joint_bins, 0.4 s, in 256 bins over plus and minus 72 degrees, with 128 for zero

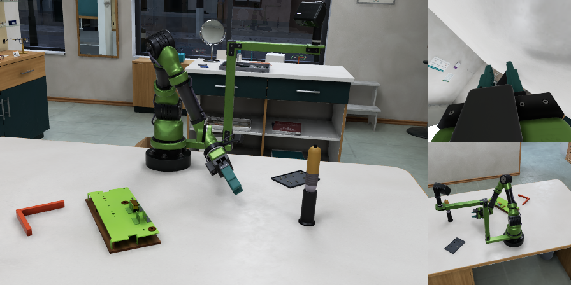R joints 2 34 44 144 26 -56 110, 326 278 68, 63 56 -54, -71 14 -69, 27. Camera 1586 345 612, -95 -10 -31, -12 99 4

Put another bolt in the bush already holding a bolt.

106 148 138 124 161 90 155 74
